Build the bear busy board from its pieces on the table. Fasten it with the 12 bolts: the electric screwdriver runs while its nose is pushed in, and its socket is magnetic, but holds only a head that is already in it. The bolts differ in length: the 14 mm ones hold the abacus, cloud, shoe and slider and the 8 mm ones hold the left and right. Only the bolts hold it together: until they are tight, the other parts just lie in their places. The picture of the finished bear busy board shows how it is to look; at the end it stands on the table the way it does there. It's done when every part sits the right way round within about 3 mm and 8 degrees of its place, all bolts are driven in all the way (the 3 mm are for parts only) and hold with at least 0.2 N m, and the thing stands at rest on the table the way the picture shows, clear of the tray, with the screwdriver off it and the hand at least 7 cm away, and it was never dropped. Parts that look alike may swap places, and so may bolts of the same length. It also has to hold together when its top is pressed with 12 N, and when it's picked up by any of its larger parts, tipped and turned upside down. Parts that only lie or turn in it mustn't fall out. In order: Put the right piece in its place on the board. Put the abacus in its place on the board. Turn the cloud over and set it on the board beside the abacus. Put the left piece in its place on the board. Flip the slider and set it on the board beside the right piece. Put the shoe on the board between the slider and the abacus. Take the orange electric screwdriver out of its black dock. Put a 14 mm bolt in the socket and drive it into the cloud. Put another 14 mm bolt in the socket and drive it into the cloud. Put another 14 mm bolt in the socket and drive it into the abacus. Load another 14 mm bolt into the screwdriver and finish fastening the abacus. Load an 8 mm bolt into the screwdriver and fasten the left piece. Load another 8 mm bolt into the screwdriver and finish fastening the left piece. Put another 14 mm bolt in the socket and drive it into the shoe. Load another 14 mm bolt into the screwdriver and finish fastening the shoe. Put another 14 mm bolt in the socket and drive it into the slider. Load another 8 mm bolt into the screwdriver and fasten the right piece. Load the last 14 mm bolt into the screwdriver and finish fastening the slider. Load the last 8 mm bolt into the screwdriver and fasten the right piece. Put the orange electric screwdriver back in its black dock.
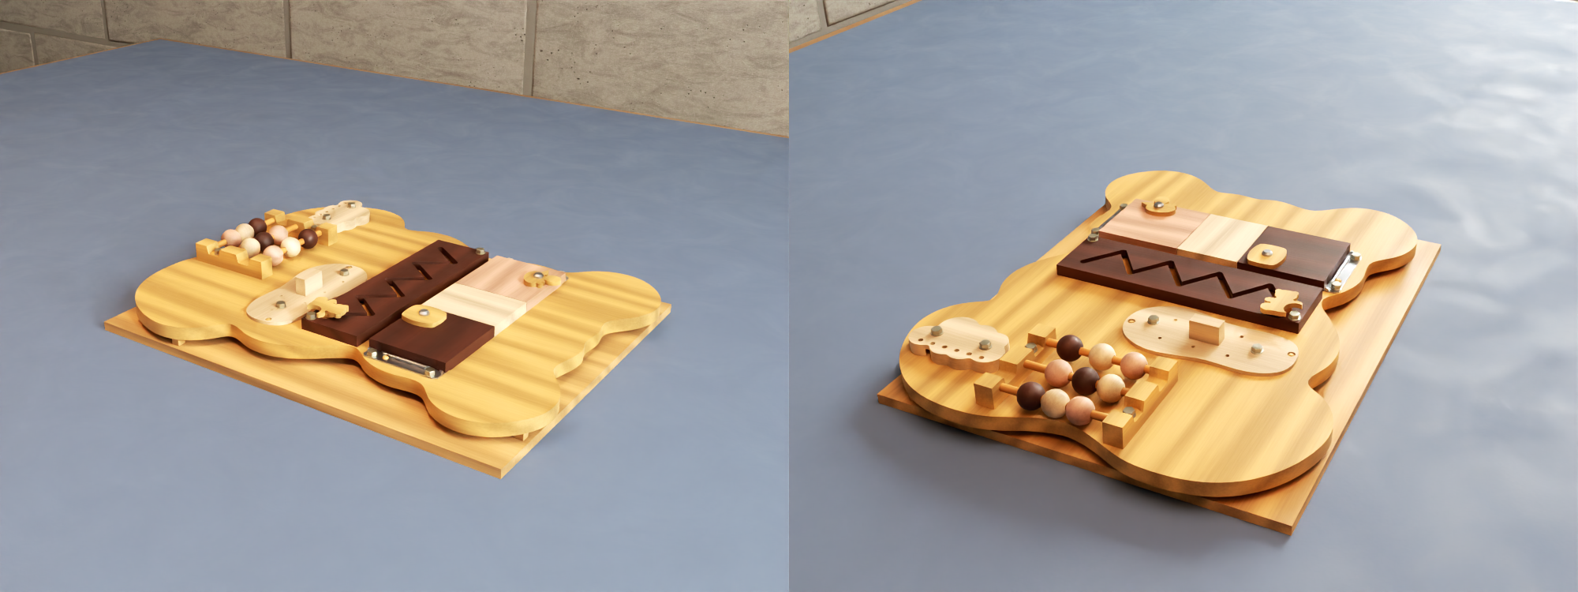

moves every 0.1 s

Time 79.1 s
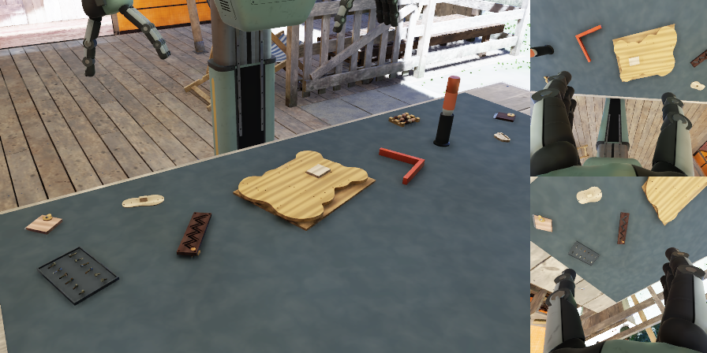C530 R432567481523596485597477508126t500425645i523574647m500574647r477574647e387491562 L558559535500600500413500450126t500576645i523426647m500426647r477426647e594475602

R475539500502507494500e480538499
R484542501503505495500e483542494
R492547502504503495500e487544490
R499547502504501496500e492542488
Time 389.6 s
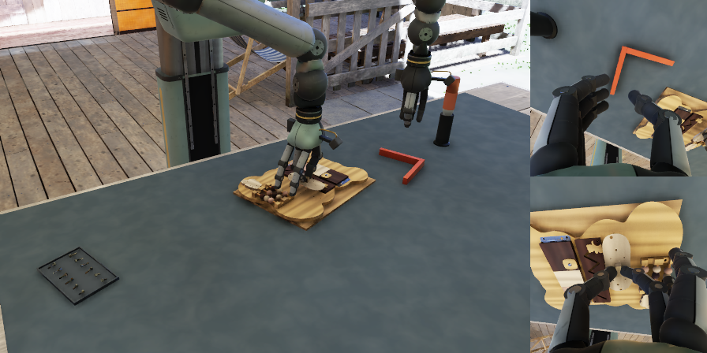C530 R526644505500600501432500426003t500489644i523577645m500509646r477577645e461534497 L600627555500600500456500410028t500524645i523478647m500478647r477478646e603538625

hold
hold
hold
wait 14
Rt500507498
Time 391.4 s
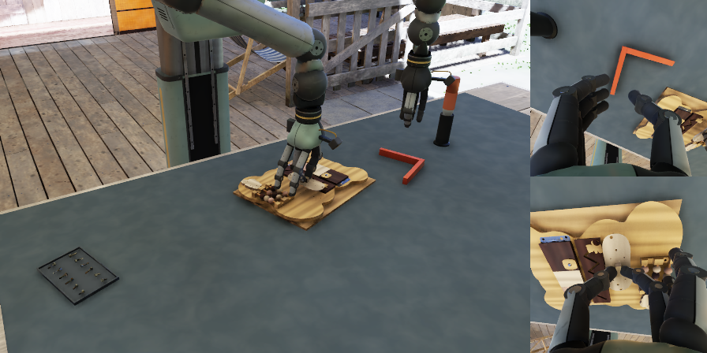C530 R525644505500600501432500427003t500489644i523577645m500509646r477577645e461534497 L600627555500600500456500410028t500524645i523478647m500478647r477478646e603538625

hold
hold
Rt500507497
hold
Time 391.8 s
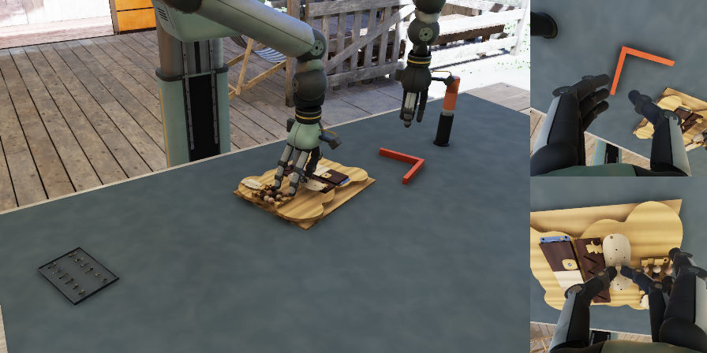C530 R525644505500600501432500427003t500489645i523577645m500510646r477577645e461534497 L600627555500600500456500410028t500524645i523478647m500478647r477478646e603538625

hold
hold
Rm500487494
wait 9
R499501501499500500500t500505498m500490496
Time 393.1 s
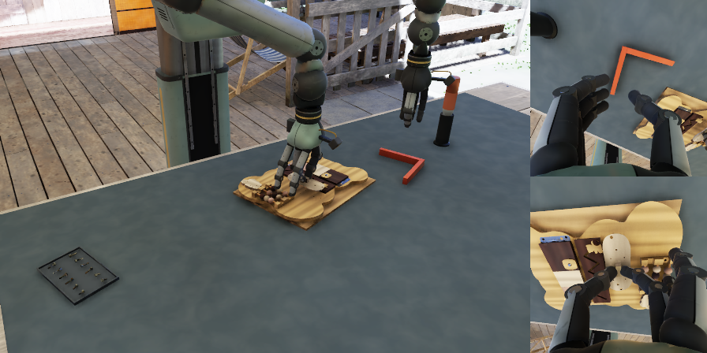C530 R525644505500600500432500427003t500489644i523577645m500510646r477577645e461534497 L600627555500600500456500410028t500524645i523478647m500478647r477478646e603538625

R499506501497500501500t500504498m500491496
R499509501496500502500i500501500m500492497r500501499
R499510501496500502500t500504499i500503499m500493497r500503499
R499508501497500502500t500503499i500504498r500504498
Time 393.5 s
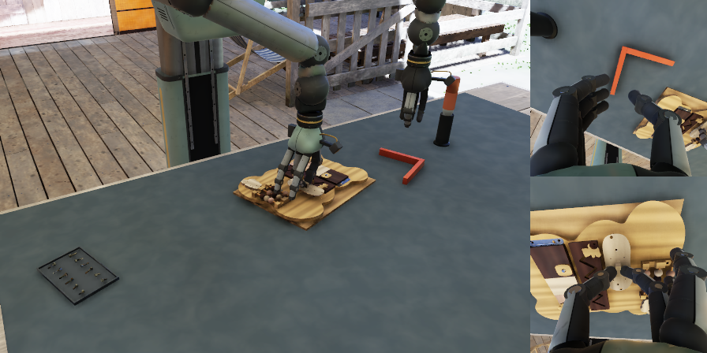C530 R525648505497600495432494427004t500488645i523579645m500510646r477579644e465536499 L600627555500600500456500410028t500524645i523478647m500478647r477478646e603538625

Ri500505498m500494498r500505498
Ri500505497r500505498
R498499500i500504498m500495498r500504498
Ri500503498r500503498
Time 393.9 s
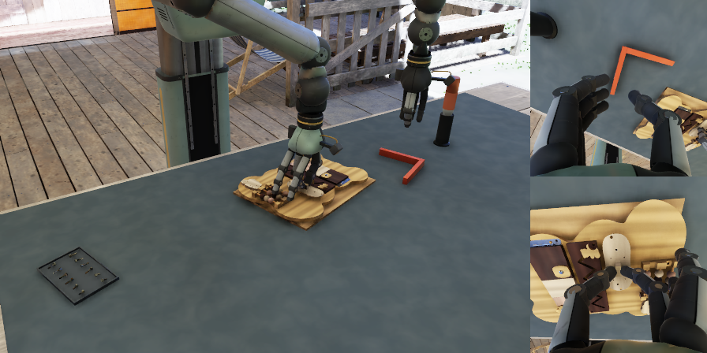C530 R525648505496600495432494427004t500488645i523585642m500510646r477585642e466536500 L600627555500600500456500410028t500524645i523478647m500478647r477478646e603538625

Ri500503498r500503498
hold
Ri500502499
Ri500502499
Rr500501499
hold
hold
hold
Rr500501500
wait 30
R499500500
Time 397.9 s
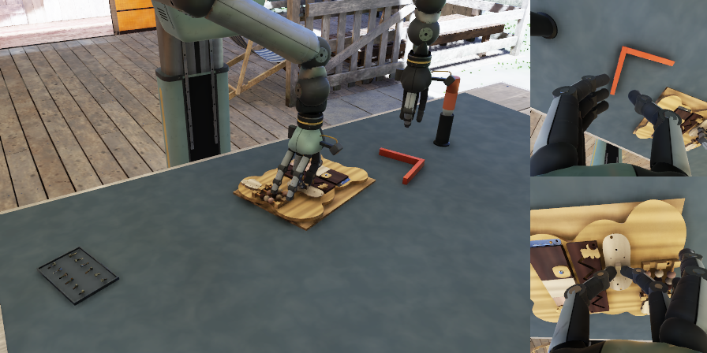C530 R525648505496600495432494427004t500488645i523588640m500510646r477589640e466536500 L600627555500600500456500410028t500524645i523478647m500478647r477478646e603538625

R498503500501501499500
R498505501502501498500
R498504500
R499502500
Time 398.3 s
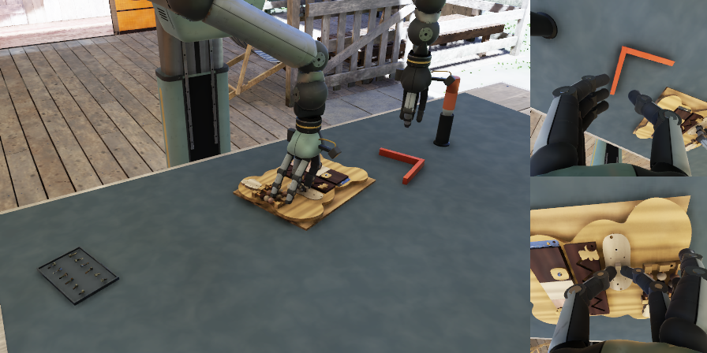C530 R525650505498600497431496427004t500488645i523588640m500510646r477589640e464538499 L600627555500600500456500410028t500524645i523478647m500478647r477478646e603538625

R499502501
R499502501
hold
hold
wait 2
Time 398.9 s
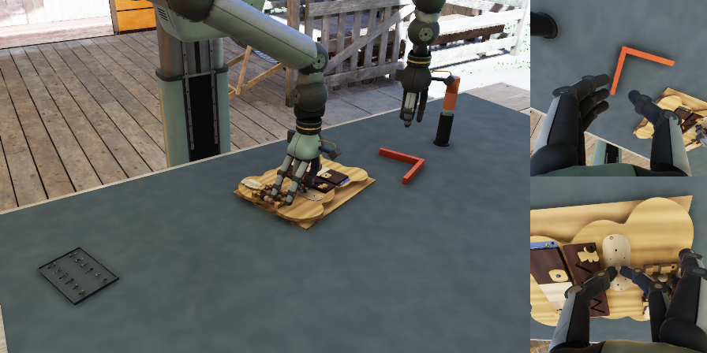C530 R525651505498600496432496427002t500489644i523588640m500509646r477589640e465539499 L600627555500600500456500410028t500524645i523478647m500478647r477478646e603538625

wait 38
Rt500501500m500499500
Rt500499500m500501500
hold
Rt500498500m500501500
Rm500501500
Rt500497500m500502500
Rt500492500i500503498m500506500r500503498
Rt500490500i500509494m500507500r500508494
Rt500490501i500511493r500511492
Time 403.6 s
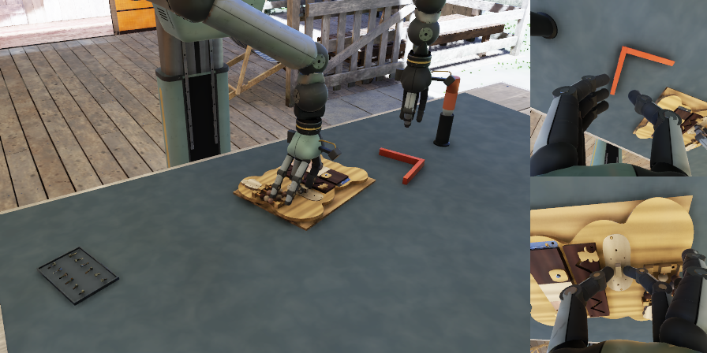C530 R525651505498600496432496427015t500482644i523593637m500515646r477593637e465539499 L600627555500600500456500410028t500524645i523478647m500478647r477478646e603538625

Rt500492501i500510493m500504501r500510492
Rt500494501i500507495r500507495
Rt500497501r500504497
R498498501t500500501i500502498
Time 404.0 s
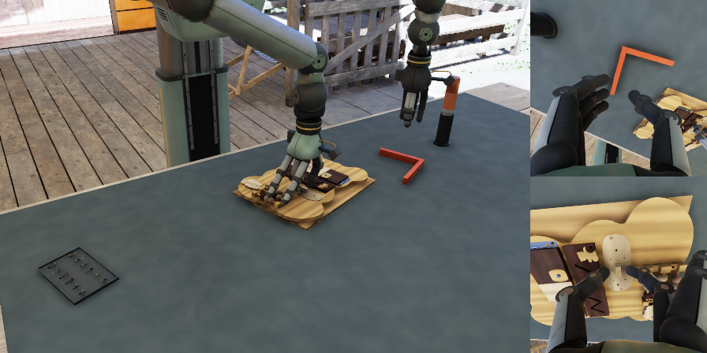C530 R525651505498600497432496427023t500478645i523600631m500518647r477602630e465538499 L600627555500600500456500410028t500524645i523478647m500478647r477478646e603538625

R498496501t500501501i500502498r500501499
R499493500t500502501i500503497
R499490500t500502500
R498485500r500502498
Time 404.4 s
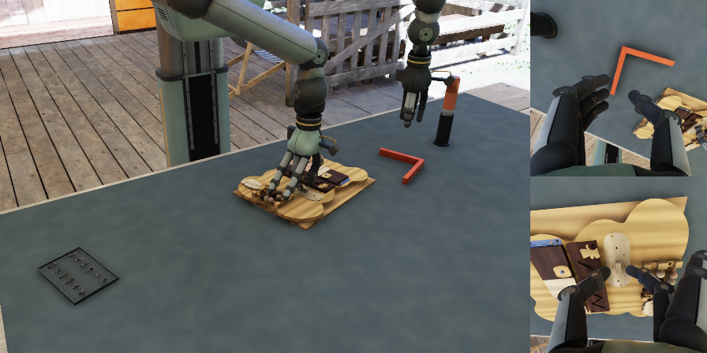C530 R525648505498600496431496427021t500479645i523600631m500518647r477601631e464537499 L600627555500600500456500410028t500524645i523478647m500478647r477478646e603538625

R498480501
R499476500
R499473499t500501500
R499476499
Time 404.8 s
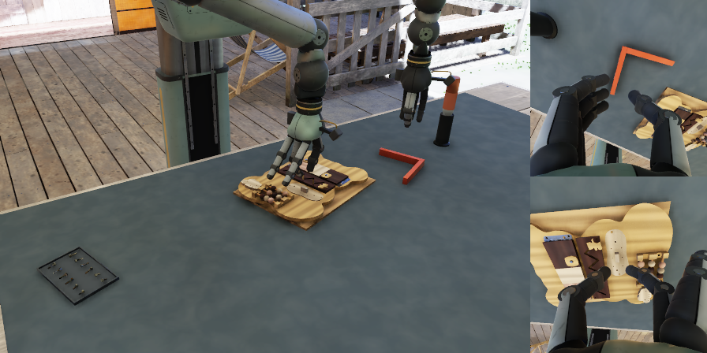C530 R525638505498600496431496427021t500479645i523600631m500518647r477601631e462530498 L600627555500600500456500410028t500524645i523478647m500478647r477478646e603538625

R500481500
R499489500
hold
hold
hold
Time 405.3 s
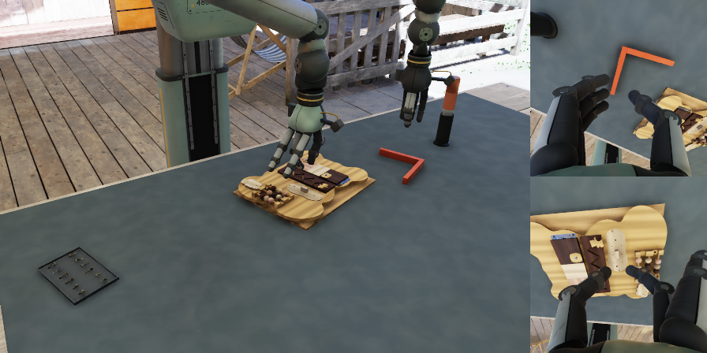C530 R525634505498600496432496427020t500480645i523600631m500518647r477601631e462527498 L600627555500600500456500410028t500524645i523478647m500478647r477478646e603538625

hold
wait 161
R499497501 L499497500
R499492501 L499492500e500493496
R498485501 L498484500e500485496
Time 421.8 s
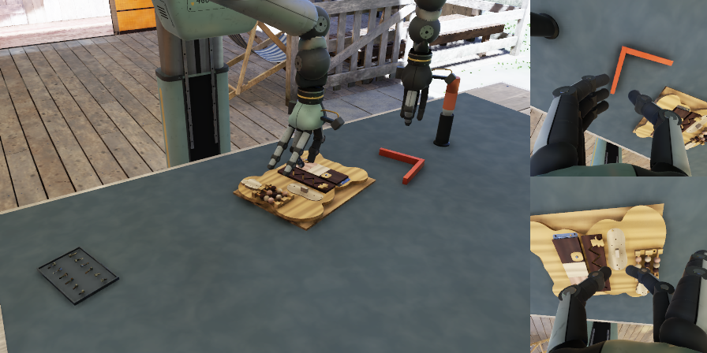C530 R526632505498600496431496427020t500480645i523600631m500518647r477601631e462526498 L601625554500600500456500410028t500524645i523478647m500478647r477478646e603537625

R498478500 L498478501e500479497
R498474501e501477501 L498474501e500475497
R498470500e501473501 L499470501e500471497
R499467500e502469501 L499466500e500468497
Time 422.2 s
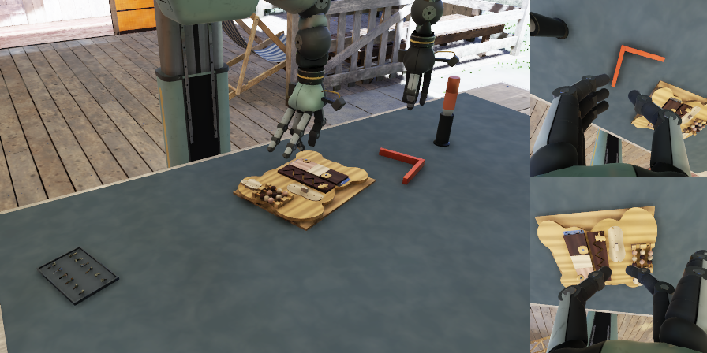C530 R525620505498600496431496427020t500480645i523600631m500518647r477601631e461515498 L601613555500600500456500410028t500524645i523478647m500478647r477478646e603525625

R499468500e502469501 L498467501e500469496
R498469501e502471500 L499468500e500470496
R498473501e502475500 L499473501e500474496
R499478500e503480500 L498479501e500480496
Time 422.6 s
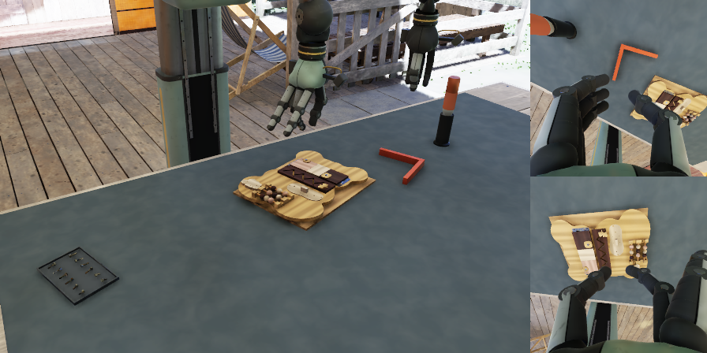C530 R525607505498600496432496427020t500480645i523600631m500518647r477601631e461502498 L600601555500600500456500410028t500524645i523478647m500478647r477478646e603512625

R499485500 L498484500
R499492500 L499492500
hold
hold
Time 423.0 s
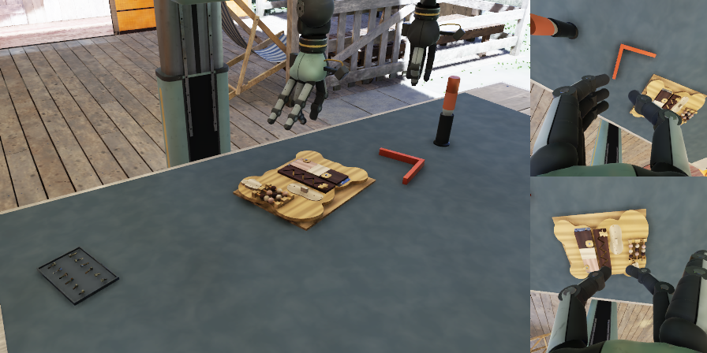C530 R526604505498600496432496427020t500480645i523600631m500518647r477601631e461498498 L601598554500600500456500410028t500524645i523478647m500478647r477478646e603509625

R498499501
L498498501
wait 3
Rt500499500m500501500
Rt500489503m500511503
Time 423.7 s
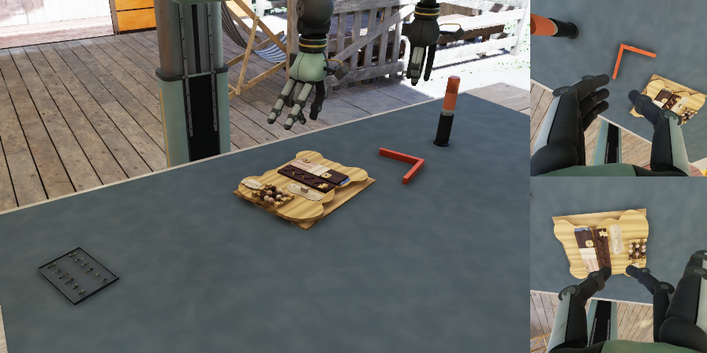C530 R525604505498600496432496427021t500480645i523600631m500519647r477601631e461498498 L600598555500600500456500410028t500524645i523478647m500478647r477478646e603509625

Rt500471506m500530505
Rt500456503m500545502
Rt500452497m500545497
Rt500466494
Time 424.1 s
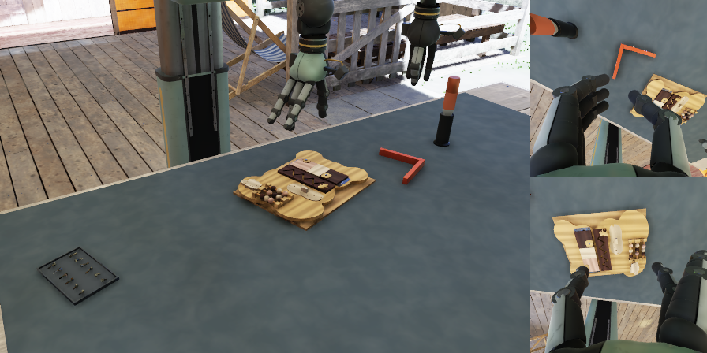C530 R525604505498600496432496427109t500437650i523600631m500564650r477601631e461498498 L600598555500600500456500410028t500524645i523478647m500478647r477478646e603509625

hold
Rm500506498
Rt500496498
hold
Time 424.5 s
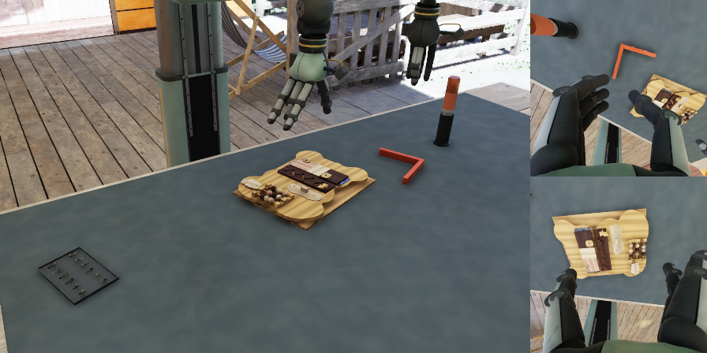C530 R525604505498600496432496427126t500426645i523600631m500574647r477601631e461498498 L600598555500600500456500410028t500524645i523478647m500478647r477478646e603509625

hold
hold
B500501500
B500509503
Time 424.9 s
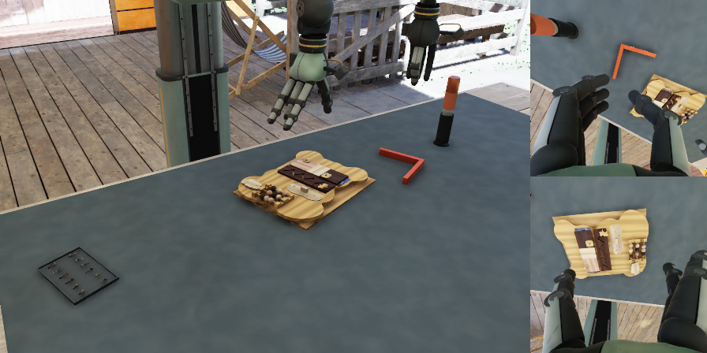C530 R526604505498600497432496427126t500424645i523600631m500574647r477601631e461498498 L601598555500600500456500410028t500524645i523478647m500478647r477478646e603509626

B499520506
B499527508
B499523507
B499512504
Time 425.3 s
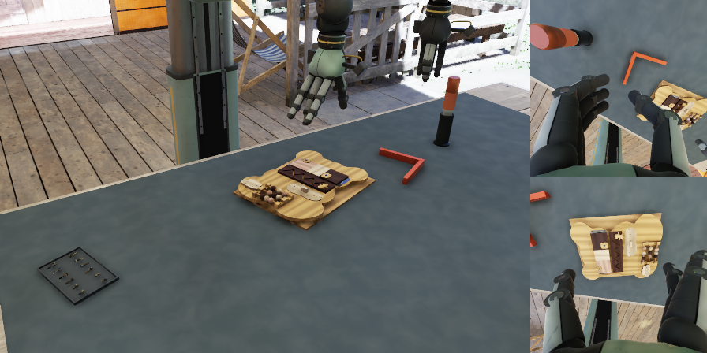C530 R538604513497600496433495426126t500424645i523600631m500574647r477601631e472498503 L612599564499600499458499409028t500524645i523478647m500478647r477478646e611509633

hold
hold
hold
hold
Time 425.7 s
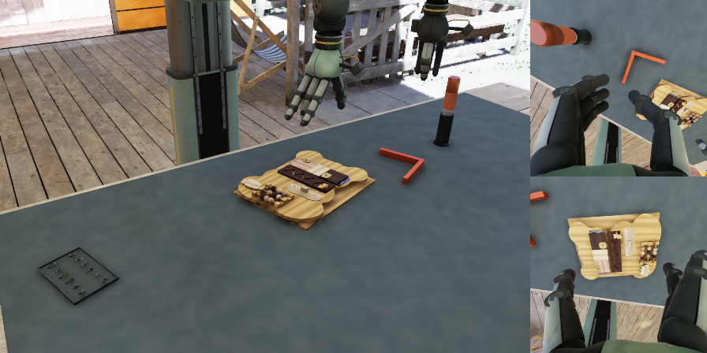C530 R534604511498600497433497426126t500424645i523600631m500574647r477601631e471498503 L608597562501600500458500409028t500524645i523478647m500478647r477478646e611509633

hold
hold
hold
hold
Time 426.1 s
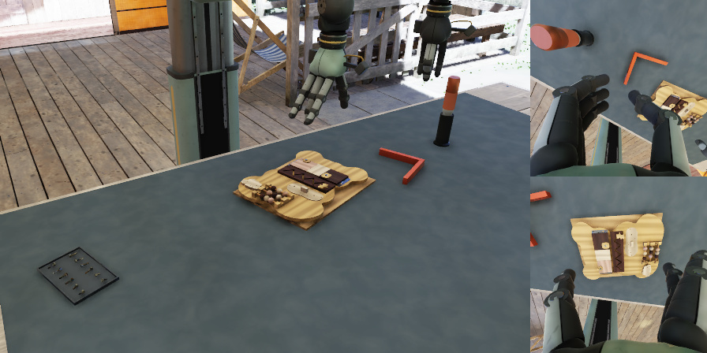C530 R537604512498600496433496426126t500424645i523600631m500574647r477601631e472498504 L611598564500600500458500409028t500524645i523478647m500478647r477478646e611509634

hold
R497499500
L499499501
L500500502
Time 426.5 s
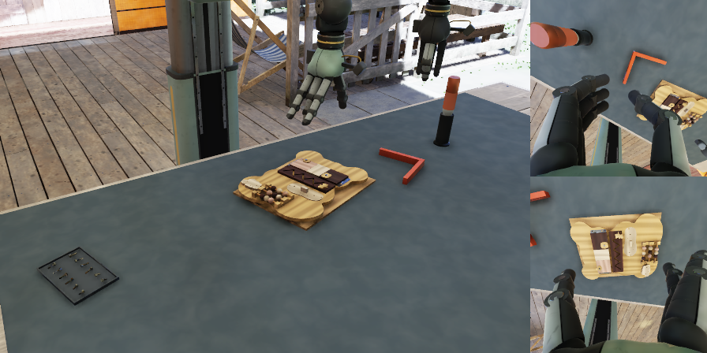C530 R536604512498600496433496426126t500424645i523600631m500574647r477601631e472498504 L610598563500600500458500409028t500524645i523478647m500478647r477478646e611509634

R500499501
hold
hold
L499498501500498500500t500501500i500499500m500499500r500499500
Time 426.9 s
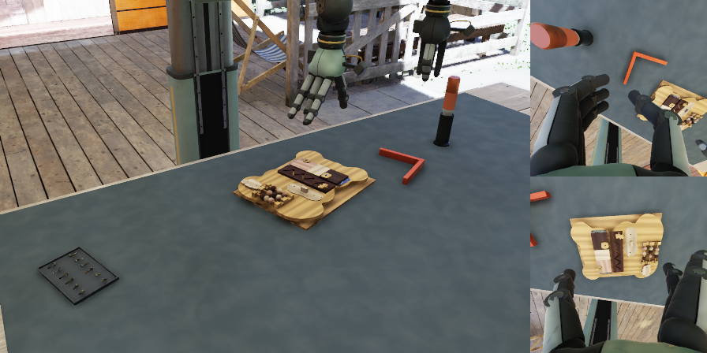C530 R536604512498600496433496426126t500424645i523600631m500574647r477601631e472498504 L610598563500600500458500409028t500524645i523478647m500478647r477478646e611509634

L503495503500490500500t500505500i500495500m500495500r500495500e500494500
L507491507500481500500t500508500i500492500m500492500r500492500e499487503
L511487510500470500500t500511500i500489500m500489500r500489500e499481506
L513485513500462500500t500512500i500488500m500488500r500488500e498479507
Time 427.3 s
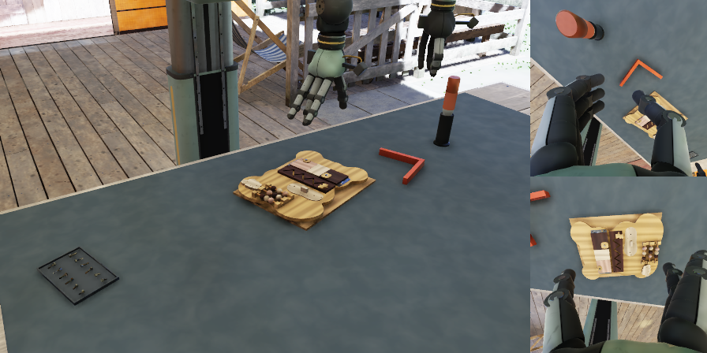C530 R536604512498600496433496426126t500424645i523600631m500574647r477601631e472499504 L615594566500600500492500400044t500532645i523469647m500470647r477470647e611505637

L514485512500460500500t500512500i500488500m500488500r500488500e498479506
L514488512500458500500t500512500i500488500m500488500r500488500
L514490512500458500500
L513495514501458500500
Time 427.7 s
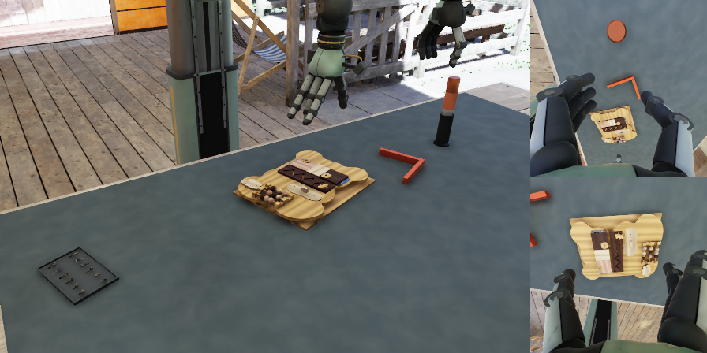C530 R536604512498600496433496426126t500424645i523600631m500574647r477601631e472498504 L621590572499600499553500415068t500543646i523457647m500457647r477457647e610500642

L513498513501458500500
L514500513501458499500e499501505
L515502513500458499500
L516504514500457500500
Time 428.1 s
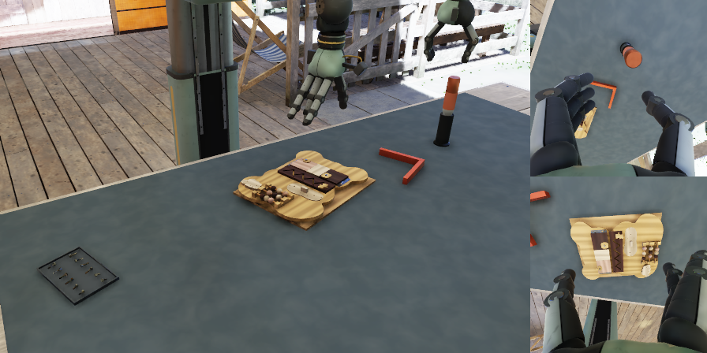C530 R536604512498600496433496426126t500424645i523600631m500574647r477601631e472499504 L628591577500600500593500464071t500545645i523456647m500456647r477456647e610502646

L515508514500458500500
L516513514500458500500
L516515512500459500500
L514516511501461500500e501504498
